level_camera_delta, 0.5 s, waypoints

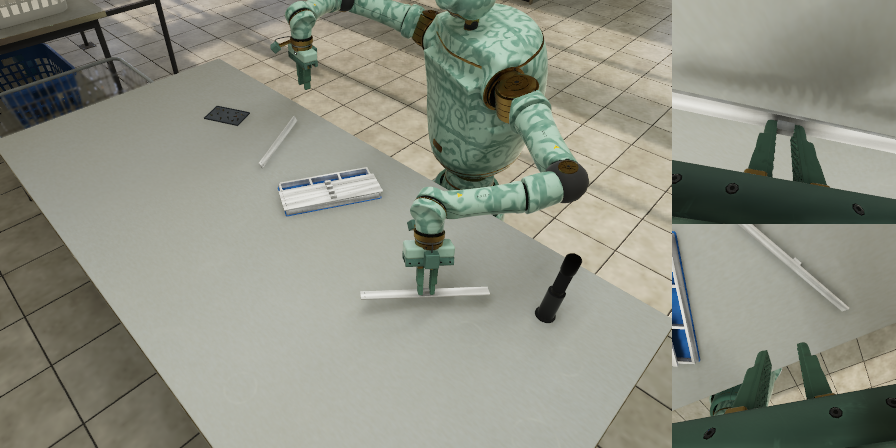R -110 739 1420, 0 100 0, -52 0 85, 30. L 206 892 692, 1 93 -35, 100 0 4, 17. Base. Camera 965, -1 70 72, 100 1 0

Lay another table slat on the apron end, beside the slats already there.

R500500500 L403502684501490500483
